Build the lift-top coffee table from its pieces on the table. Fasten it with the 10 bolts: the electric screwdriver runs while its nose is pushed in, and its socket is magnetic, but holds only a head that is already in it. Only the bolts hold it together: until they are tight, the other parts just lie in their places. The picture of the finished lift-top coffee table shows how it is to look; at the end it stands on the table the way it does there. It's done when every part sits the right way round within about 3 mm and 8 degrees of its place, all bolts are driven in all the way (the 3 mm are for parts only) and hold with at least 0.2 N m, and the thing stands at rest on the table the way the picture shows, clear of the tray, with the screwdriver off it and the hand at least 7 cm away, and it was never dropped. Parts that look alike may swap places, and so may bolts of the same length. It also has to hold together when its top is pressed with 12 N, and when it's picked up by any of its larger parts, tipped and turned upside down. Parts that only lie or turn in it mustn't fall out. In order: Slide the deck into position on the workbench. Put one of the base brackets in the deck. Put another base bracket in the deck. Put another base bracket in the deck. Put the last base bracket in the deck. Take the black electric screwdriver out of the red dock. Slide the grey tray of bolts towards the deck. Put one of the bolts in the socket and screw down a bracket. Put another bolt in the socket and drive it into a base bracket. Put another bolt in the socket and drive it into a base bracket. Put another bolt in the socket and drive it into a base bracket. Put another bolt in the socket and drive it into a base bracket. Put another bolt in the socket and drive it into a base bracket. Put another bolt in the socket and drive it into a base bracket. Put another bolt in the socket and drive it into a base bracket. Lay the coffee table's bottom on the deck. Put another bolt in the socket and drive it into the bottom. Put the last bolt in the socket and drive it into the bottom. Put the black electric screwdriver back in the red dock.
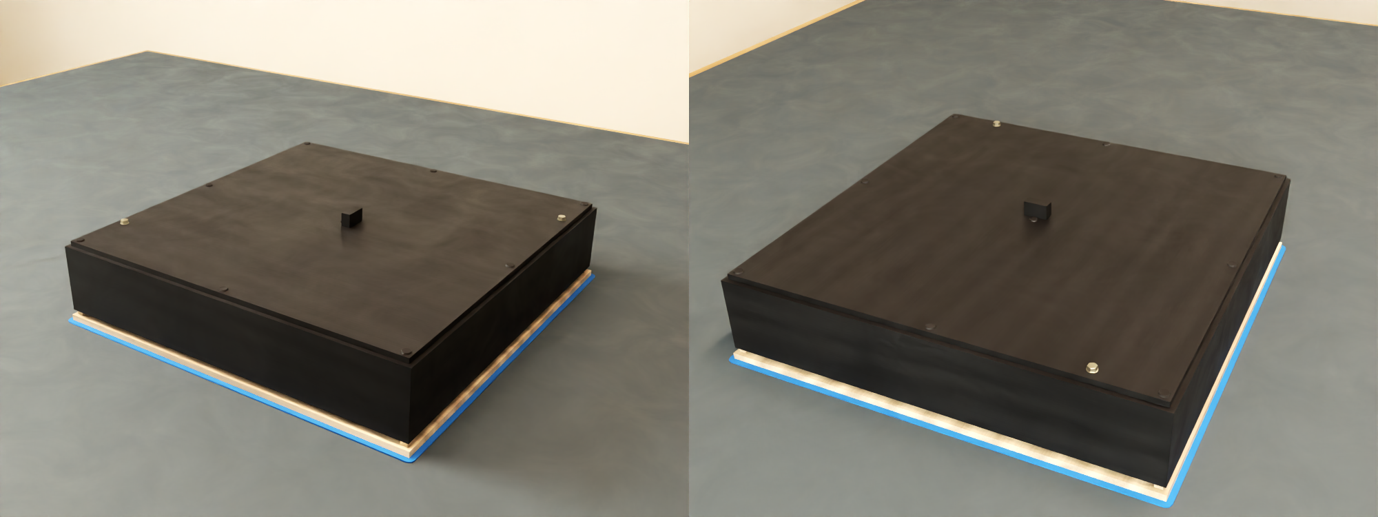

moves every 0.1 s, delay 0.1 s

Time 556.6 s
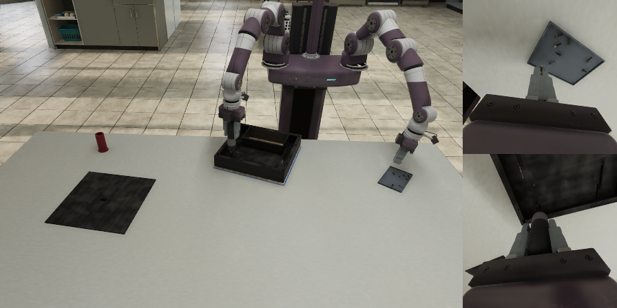C534 R499679550500600500589500454035e523578597 L673708541484598506464500407002e666602585

R500503501
hold
hold
hold
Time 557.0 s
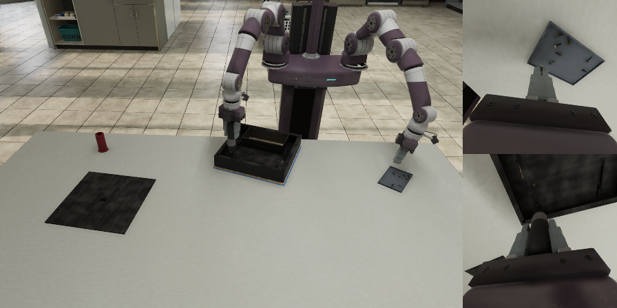C534 R499680550500600500589500454035e523578597 L673708541484598506464500407002e666602585

hold
R500503501
hold
hold
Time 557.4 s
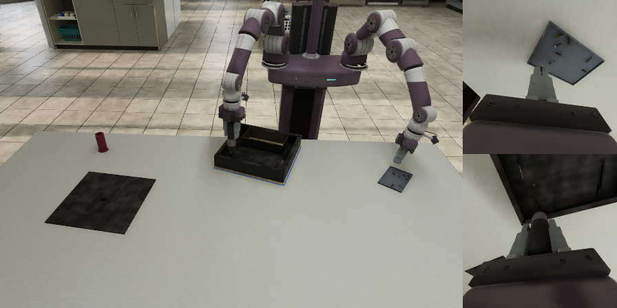C534 R499680550500600500589501454035e523578597 L673708541484598506464500407002e666602585

hold
R500503501
hold
hold
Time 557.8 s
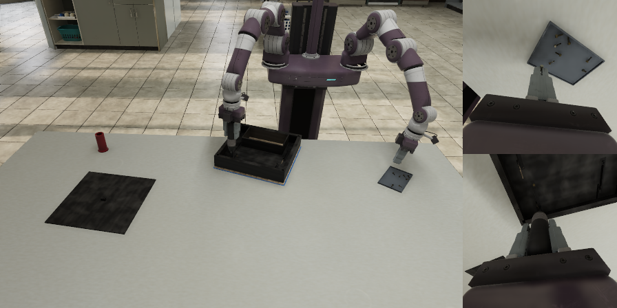C534 R499680550500600500589500454035e523578597 L673708541484598506464500407002e666602585

hold
hold
R500503501
hold
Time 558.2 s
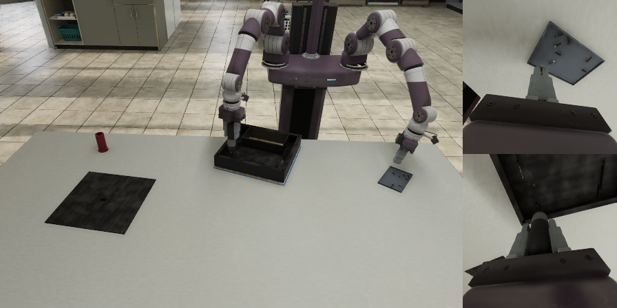C534 R499680550500600500589501454035e523578597 L673708541484598506464500407002e666602585

hold
hold
hold
hold
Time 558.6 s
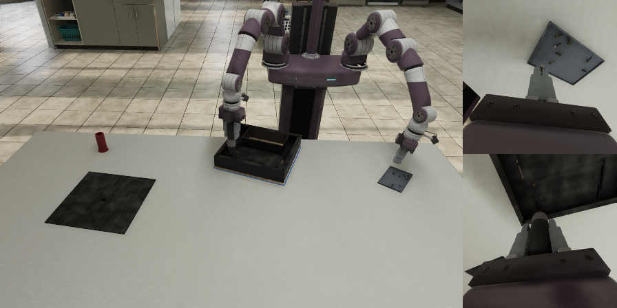C534 R499680550500600500589500454035e523578597 L673708541484598506464500407002e666602585

hold
hold
hold
hold
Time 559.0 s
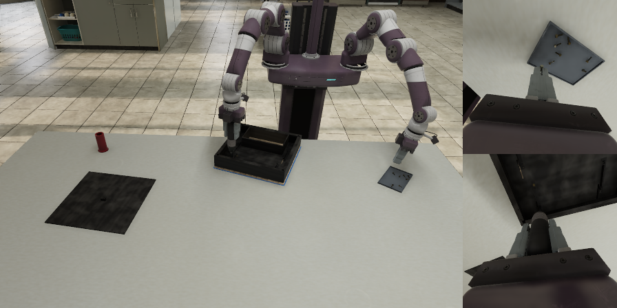C534 R499680550500600500589500455035e523578597 L673708541484598506464500407002e666602585

hold
hold
R500501501
R500499501
R500495501
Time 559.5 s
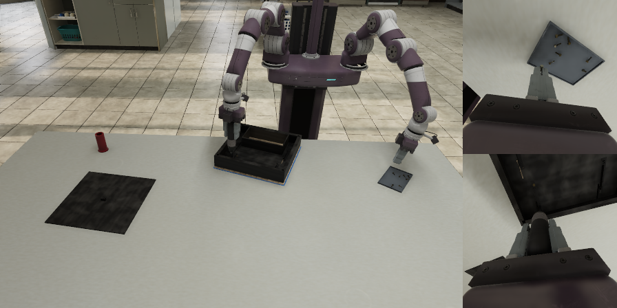C534 R499680550500600500589500454035e523578597 L673708541484598506464500407002e666602585

R500491501
R500484501
R500476501
R501469502
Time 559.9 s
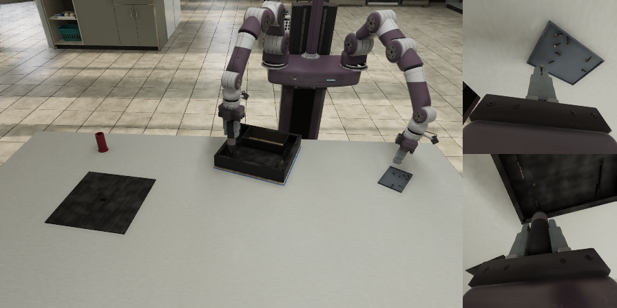C534 R499677550500600500589500454035e524576598 L673708541484598506464500407002e666602585

R501462502500500501500
R501463502
R501470501499500500500e503482506
R500480501
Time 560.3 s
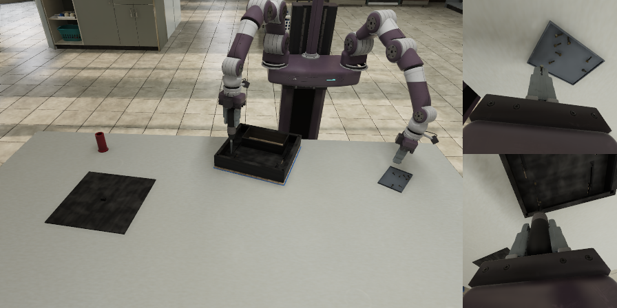C534 R499664550499600500589501454035e526568602 L673708541484598506464500407002e666602585

R500489501
hold
hold
hold
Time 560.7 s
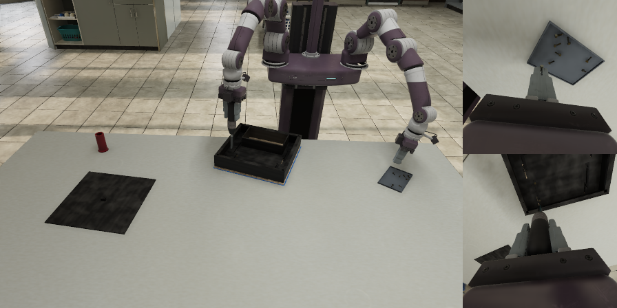C534 R499659550499600499589500454035e526565603 L673708541484598506464500407002e666602585

hold
hold
R500498501
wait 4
R504498501 L499499501500497500500
R510499500499501499500 L496500501500491501500
R520500499497503498500e506493499 L490500500501482502500
R530502497496504496500 L484500500502471503500
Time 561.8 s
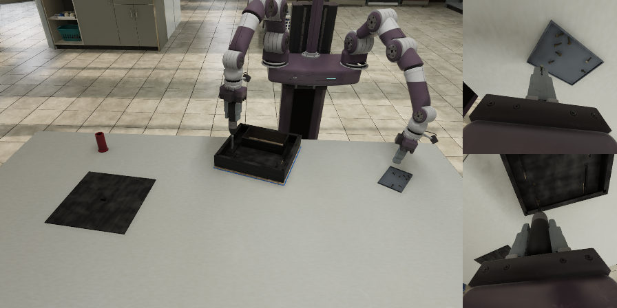C534 R501659550500600499588500453035e527564603 L672708541483598506469500405002e666602585

R539502496495504495500 L479500499504462504500
R544503497495503494500 L475501500505458505500
R549502497495504493500 L474499499506456506500
R552502499495504492500 L476499500507458507500
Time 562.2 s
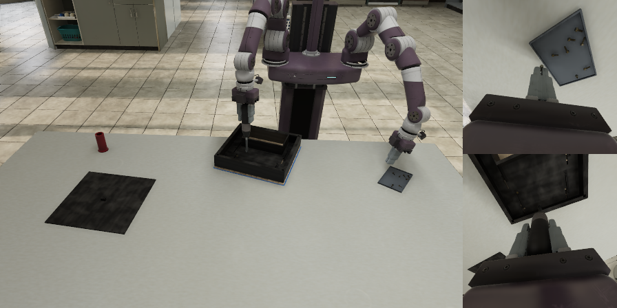C534 R518661548507599491585490448034e534561604 L663708541476597499526506404002e663599585

R555501500496503491500 L476499501508458508500
R557500501496503490500 L475498501510458509500
R556499503497502490500 L474497501511458510500
R554500503497501490500 L474497501512457510500
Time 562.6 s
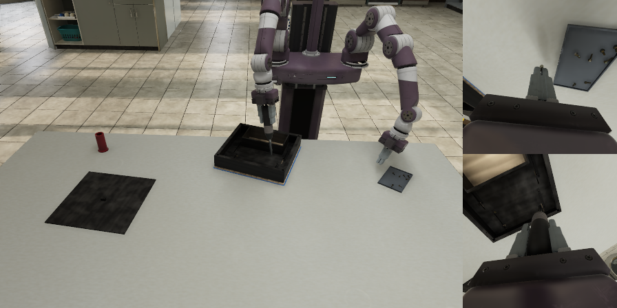C534 R538663547516598485581478446035e540560605 L654708541468595495570520432002e662598585

R553499505498501490500 L474496502513458511500
R553497506499501490500 L474496503514459512500
R555497508500500489500 L474495503516459512500e494500501
R557496510501499488500 L474495504517460513500
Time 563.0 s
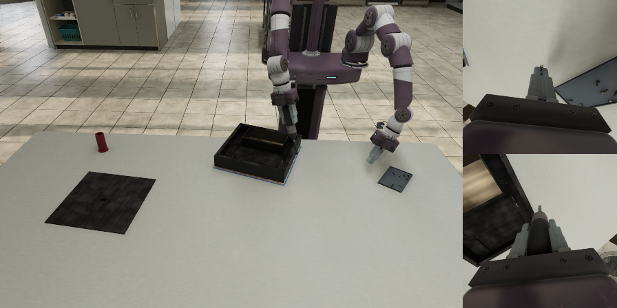C534 R560663548528594482576466445035e547559607 L643707542459591490591540488002e659597585

R556496512501498489500 L473495505519461513500
R552495512502498490500 L473494505520461514500
R541497512502499492500 L474494506520463514500
R527497508501499494500 L475494505520466513500
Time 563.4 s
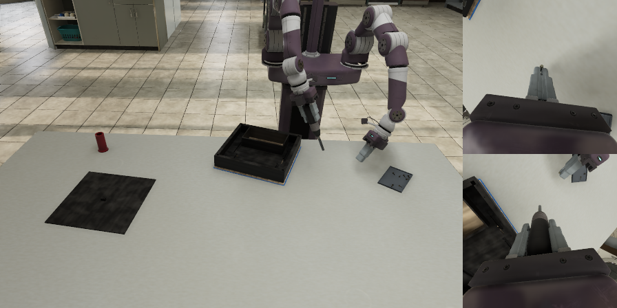C534 R583663552542589484572457445035e555561609 L632706543450586487571549550002e656596584

R515497506501499496500 L475493506521467513500
L474493508523466514500
L476495507522469513500
L480498506519476511500
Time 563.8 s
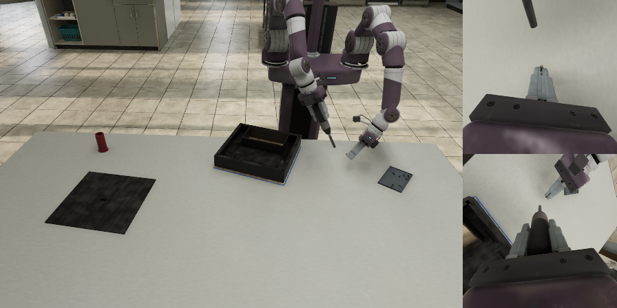C534 R591662554547587487570454445035e557561609 L621703546441580486528536589002e653595583

L485501505514483508500
L491503504508491505500
L496503503
L498502502500499500500
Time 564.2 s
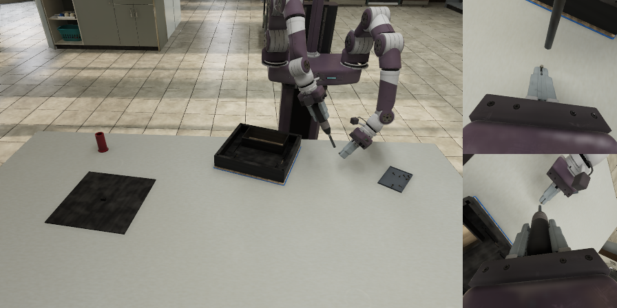C534 R590662554547587487570454445035e557561609 L615704547436575486499518598002e651596582

hold
hold
hold
hold
hold
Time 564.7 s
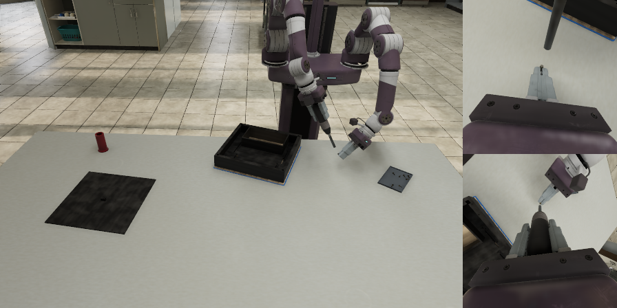C534 R590662554547587487570454445035e557561609 L614705547436575486498517598002e651597582

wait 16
L499498501
L497494502
L495491503
L492488503
L491486503
